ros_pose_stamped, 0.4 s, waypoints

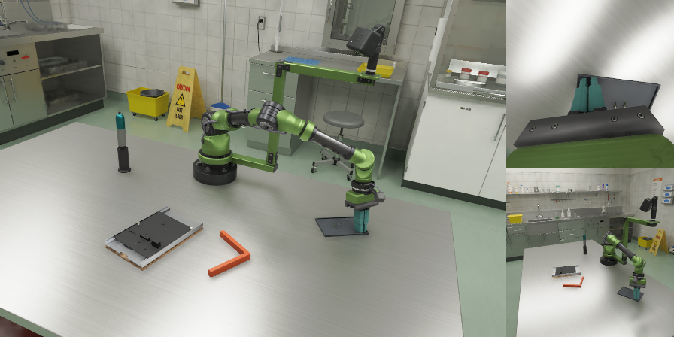R 116 577 18, 13 15 -98, 77 -64 0, 6. Camera 1200 601 703, -84 -31 -44, -38 92 7
pose: {position: {x: 0.1158, y: 0.5767, z: 0.0176}, orientation: {x: -0.901, y: -0.421, z: -0.092, w: 0.043}}
gripper: {position: 0.0061}

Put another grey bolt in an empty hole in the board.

pose: {position: {x: 0.1207, y: 0.5715, z: 0.0400}, orientation: {x: -0.906, y: -0.409, z: -0.096, w: 0.047}}
gripper: {position: 0.0050}
